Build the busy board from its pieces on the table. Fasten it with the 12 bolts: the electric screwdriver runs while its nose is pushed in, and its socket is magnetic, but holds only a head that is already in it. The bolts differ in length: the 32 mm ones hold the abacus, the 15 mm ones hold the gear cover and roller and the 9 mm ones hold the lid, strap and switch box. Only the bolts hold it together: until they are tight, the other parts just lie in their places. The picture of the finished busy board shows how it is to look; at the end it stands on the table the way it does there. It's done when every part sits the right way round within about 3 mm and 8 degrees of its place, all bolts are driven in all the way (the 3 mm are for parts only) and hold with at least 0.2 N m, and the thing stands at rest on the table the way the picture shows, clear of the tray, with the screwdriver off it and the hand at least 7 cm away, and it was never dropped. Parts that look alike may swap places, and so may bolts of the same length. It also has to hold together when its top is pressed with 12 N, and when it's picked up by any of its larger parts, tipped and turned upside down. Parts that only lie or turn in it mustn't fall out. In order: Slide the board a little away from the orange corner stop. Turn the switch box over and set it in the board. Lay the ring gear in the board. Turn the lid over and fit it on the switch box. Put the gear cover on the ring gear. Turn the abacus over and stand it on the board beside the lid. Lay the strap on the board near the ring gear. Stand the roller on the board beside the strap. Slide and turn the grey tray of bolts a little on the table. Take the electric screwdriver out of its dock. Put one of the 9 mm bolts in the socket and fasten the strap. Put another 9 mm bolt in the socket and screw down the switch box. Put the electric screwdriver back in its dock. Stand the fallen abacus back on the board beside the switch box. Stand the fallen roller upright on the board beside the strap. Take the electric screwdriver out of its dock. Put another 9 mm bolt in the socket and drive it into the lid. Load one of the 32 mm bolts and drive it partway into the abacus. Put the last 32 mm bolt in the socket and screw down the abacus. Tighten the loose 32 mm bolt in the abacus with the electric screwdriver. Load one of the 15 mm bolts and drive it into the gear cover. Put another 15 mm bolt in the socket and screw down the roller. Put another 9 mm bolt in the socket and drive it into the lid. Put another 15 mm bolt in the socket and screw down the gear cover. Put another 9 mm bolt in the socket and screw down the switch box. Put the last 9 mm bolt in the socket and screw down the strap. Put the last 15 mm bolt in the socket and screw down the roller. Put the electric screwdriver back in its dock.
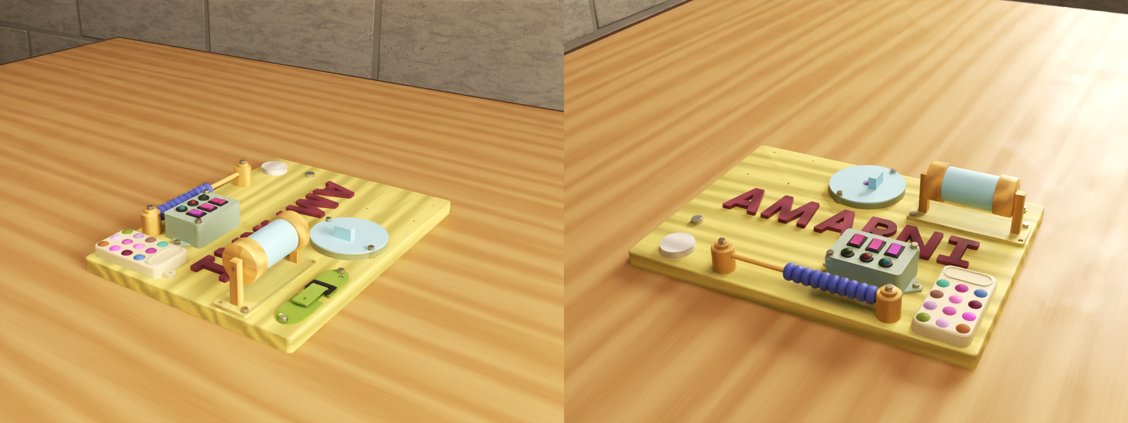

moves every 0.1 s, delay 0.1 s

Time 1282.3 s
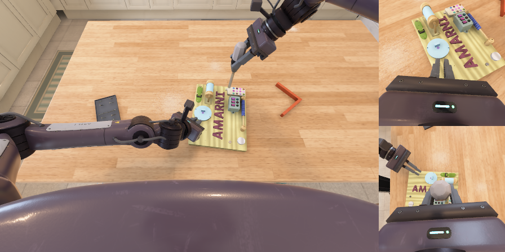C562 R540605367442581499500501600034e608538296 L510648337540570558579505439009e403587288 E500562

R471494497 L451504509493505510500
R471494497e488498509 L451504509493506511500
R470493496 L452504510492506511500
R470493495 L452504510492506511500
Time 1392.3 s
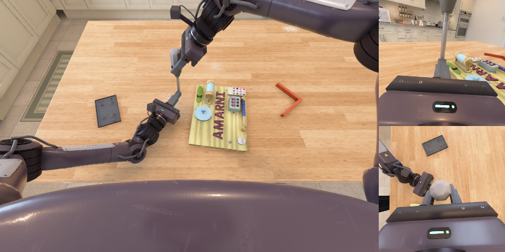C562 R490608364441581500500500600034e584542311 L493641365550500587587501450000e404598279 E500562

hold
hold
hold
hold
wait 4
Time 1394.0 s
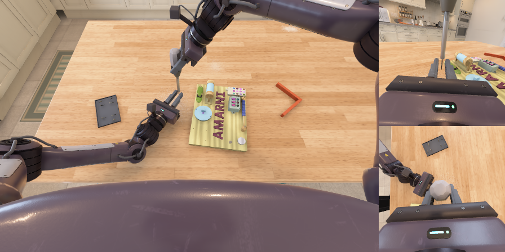C562 R490608364441581499500501600034e584542311 L493641365550500587587501450016e404597278 E500562

hold
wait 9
R500497499
R500493499
R500488499
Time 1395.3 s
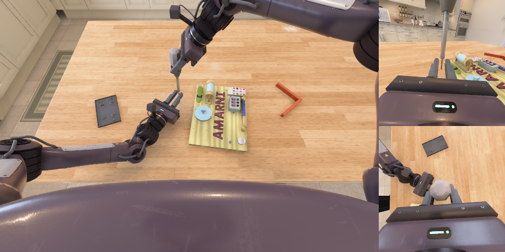C562 R490608364441581499500501600034e584541311 L493641365550500587587501450016e404597278 E500562

R501487499
R501488499
R501491499
hold
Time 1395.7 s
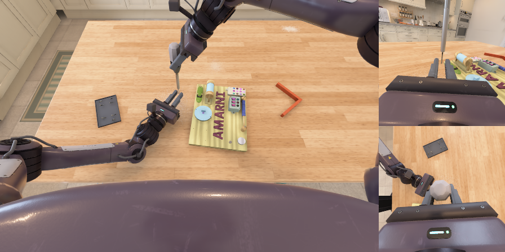C562 R490603364441581500500500600034e584540311 L493641365550500587587501450016e404598279 E500562

hold
hold
hold
hold
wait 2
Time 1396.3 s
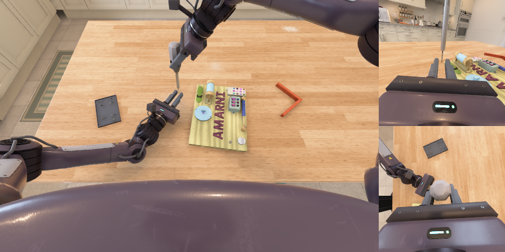C562 R490603364441581499500501600034e584539311 L493641365550500587587501450016e404597278 E500562

hold
hold
hold
hold
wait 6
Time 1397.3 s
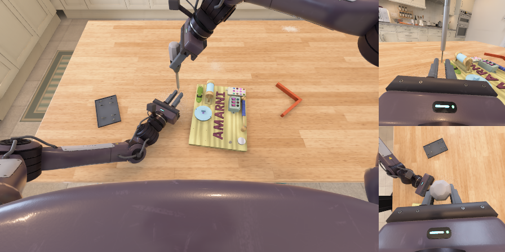C562 R490603364441581499500501600034e584539311 L493641365550500587587501450016e404597278 E500562

hold
hold
hold
hold
hold
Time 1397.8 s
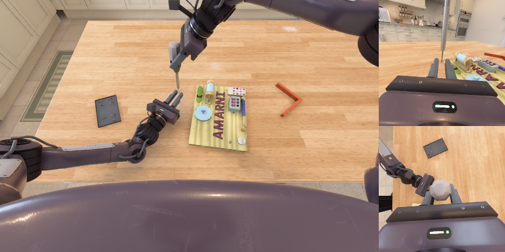C562 R490603364441581499500501600034e584539311 L493641365550500587587501450016e404597278 E500562

hold
hold
hold
hold
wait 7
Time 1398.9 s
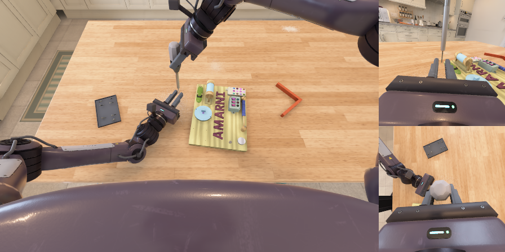C562 R490603364441581499500501600034e584539311 L493641365550500587587501450016e404597278 E500562

hold
hold
hold
hold
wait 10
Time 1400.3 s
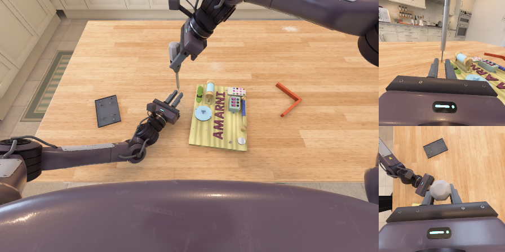C562 R490603364441581499500501600034e584539311 L493641365550500587587501450016e404597278 E500562

hold
hold
hold
hold
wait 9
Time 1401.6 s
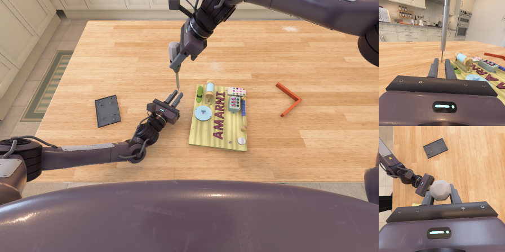C562 R490603364441581499500501600034e584539311 L493641365550500587587501450016e404597278 E500562

hold
hold
hold
hold
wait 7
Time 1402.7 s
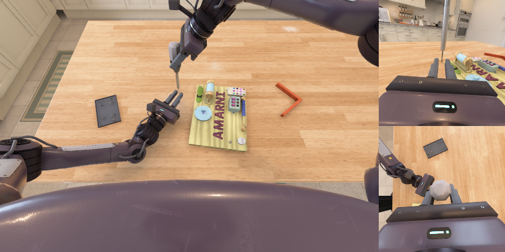C562 R490603364441581499500501600034e584539311 L493641365550500587587501450016e404597278 E500562

hold
hold
hold
hold
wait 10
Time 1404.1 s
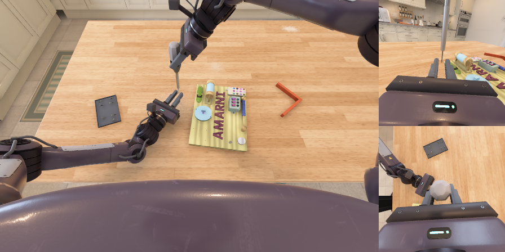C562 R490603364441581499500501600034e584539311 L493641365550500587587501450016e404597278 E500562

hold
hold
hold
hold
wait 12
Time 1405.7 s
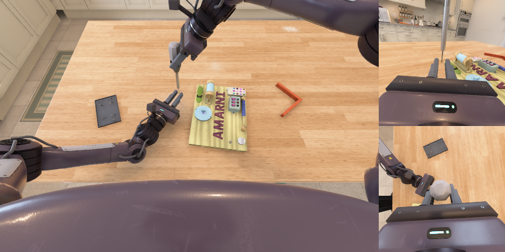C562 R490603364441581499500501600034e584539311 L493641365550500587587501450016e404597278 E500562

hold
hold
hold
hold
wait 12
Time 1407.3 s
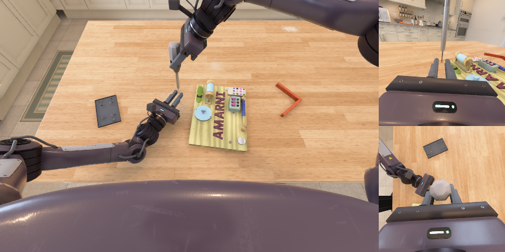C562 R490603364441581499500501600034e584539311 L493641365550500587587501450016e404597278 E500562

R501496498
R502493498
R503489498
R505487499
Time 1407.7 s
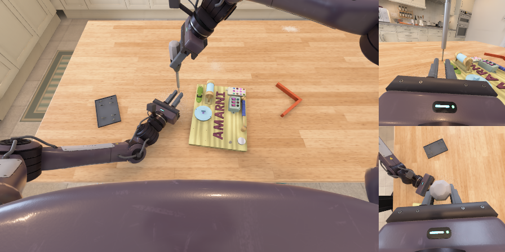C562 R490601364441581499500501600034e584539311 L493641365550500587587501450016e404597278 E500562

R514487499
R524491499e513493494
R534496499
R542501500
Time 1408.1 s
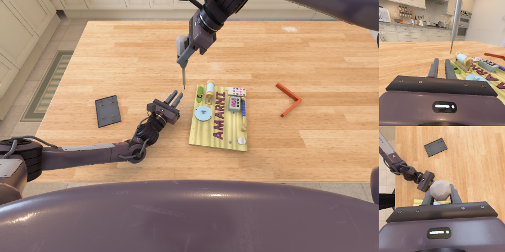C562 R498598364441581500500500600034e589537309 L493641365550500587587501450016e404598278 E500562

R547504500
R548503501 L501499499
R548503501
R548503501
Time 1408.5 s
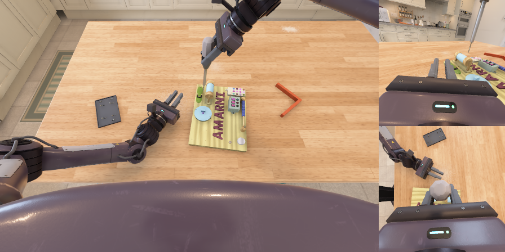C562 R518600365441581500500500600034e600537303 L493641365550500587587501450016e404598278 E500562

R547503500500500499500e515496487
R547503499
R547503499
R547503500
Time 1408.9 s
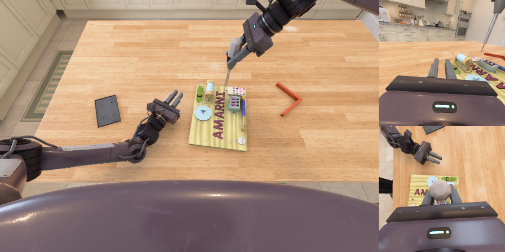C562 R539601365442581500500500600034e608536296 L493640365550500587587501450016e404597279 E500562

R543505501
R538507501
R529512500
R518515499
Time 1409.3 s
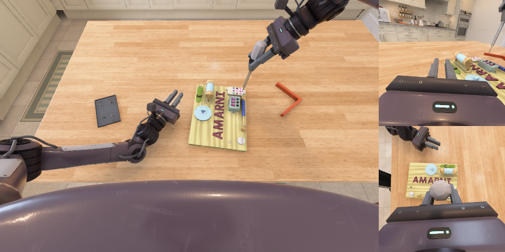C562 R557604366441581500500500600034e613536292 L493640365550500587587501450016e404597279 E500562

R508516498
R502513498
R500508498
R499503498
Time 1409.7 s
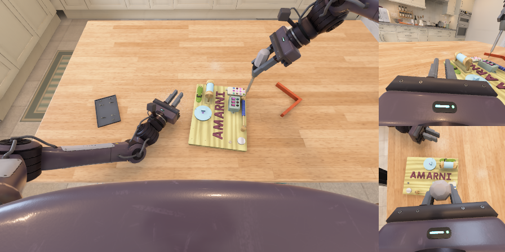C562 R561612366442581499500501600034e614539291 L493640365550500587587501450016e404597279 E500562

R499500499
hold
hold
hold
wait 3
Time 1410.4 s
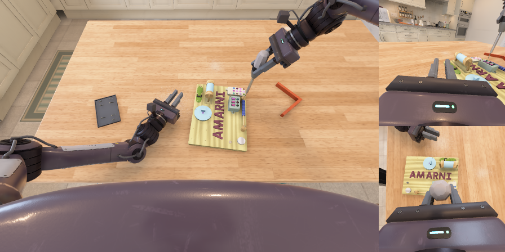C562 R561612366442581500500501600034e614540292 L493640365550500587587501450016e404597279 E500562

hold
hold
hold
hold
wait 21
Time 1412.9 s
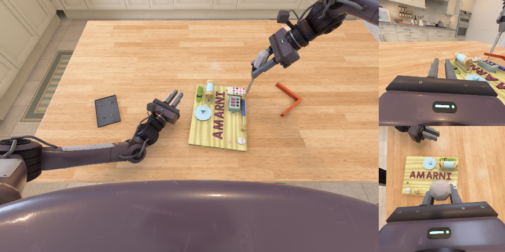C562 R561612366442581500500500600034e614540292 L493640365550500587587501450016e404597279 E500562

hold
hold
hold
hold
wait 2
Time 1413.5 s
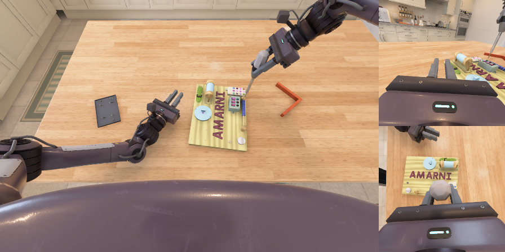C562 R561612366442581500500500600034e614540292 L493640365550500587587501450016e404597279 E500562

hold
hold
hold
hold
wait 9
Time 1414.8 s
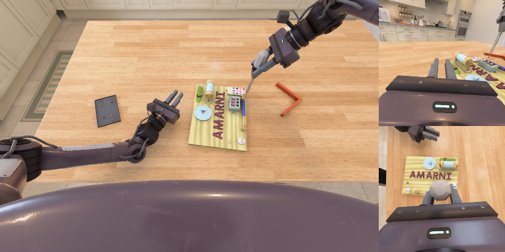C562 R561612366442581500500500600034e614540292 L493640365550500587587501450016e404597279 E500562

hold
hold
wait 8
R499498498
R498499497
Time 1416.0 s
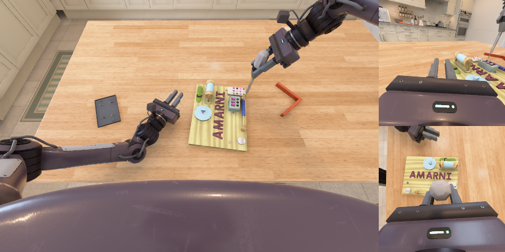C562 R561612366442581500500500600034e614540292 L493640365550500587587501450016e404597279 E500562

R497500496
Re498497502
hold
R499499498
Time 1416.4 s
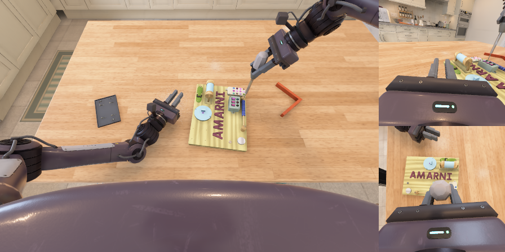C562 R560613366442581500500500600034e614540291 L493641365550500587587501450016e404598279 E500562

hold
R500499499
R500500499
hold
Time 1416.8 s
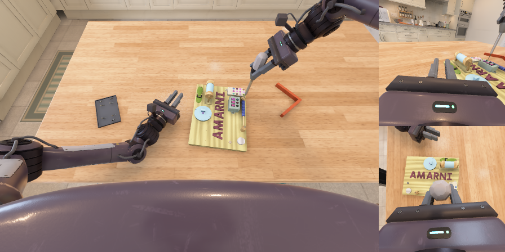C562 R560614366442581500500500600034e614540291 L493641365550500587587501450016e404598279 E500562

hold
hold
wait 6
R499499499
R499497498
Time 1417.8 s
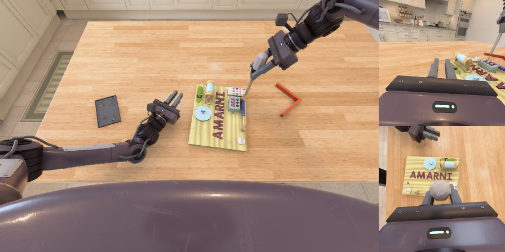C562 R560614366442581500500501600034e614540291 L493641365550500587587501450016e404598279 E500562

R499495498
hold
R499495499
R499497500
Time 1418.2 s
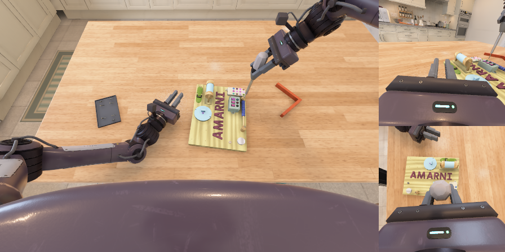C562 R560613365442581499500501600034e614540291 L493641365550500587587501450016e404598279 E500562

R499498501
R499499500
R499500499
R499501499
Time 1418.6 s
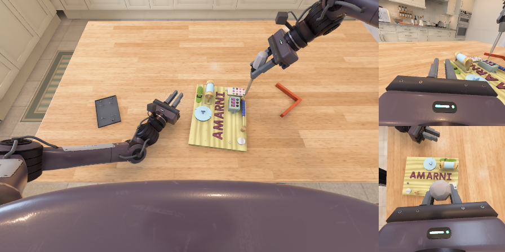C562 R560613366442581499500501600034e614540291 L493641365550500587587501450016e404598279 E500562

R499501498
R499500498
R499500498
hold
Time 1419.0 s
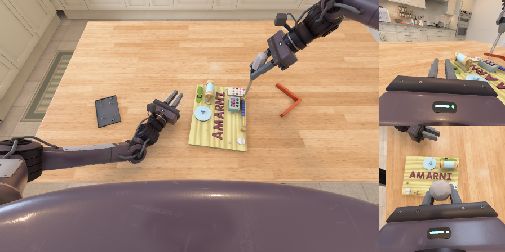C562 R560614366442581500500500600034e614540291 L493641365550500587587501450016e404598279 E500562

hold
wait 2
R500498499
hold
hold
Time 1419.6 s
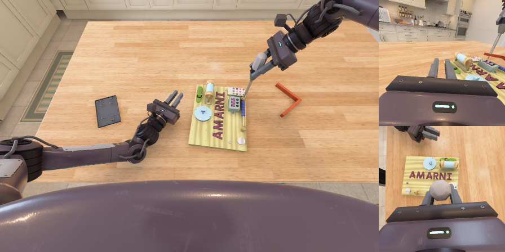C562 R560614366442581500500500600034e614540291 L493641365550500587587501450016e404598279 E500562

hold
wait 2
R499499498
R498501498
R499503498
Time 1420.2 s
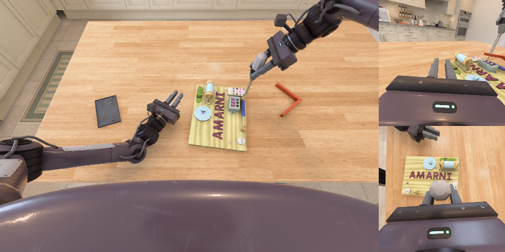C562 R560615366442581500500500600034e614540291 L493641365550500587587501450016e404598279 E500562

R499503498
R500503498
R500502498
R500502499
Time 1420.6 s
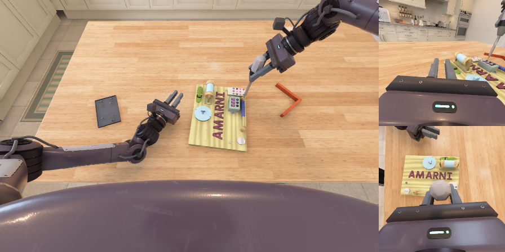C562 R560617366442581500500500600034e614541291 L493641365550500587587501450016e404598279 E500562

R500503499
R500503499
R500503499
R499502499
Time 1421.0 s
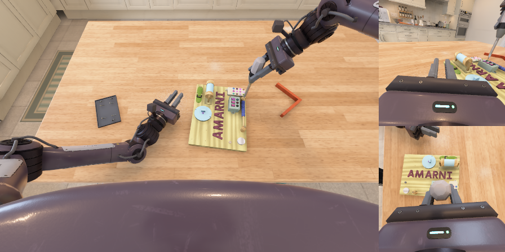C562 R560619366442581500500500600034e614542292 L493641365550500587587501450016e404598279 E500562

R499501499
hold
R500499498
hold
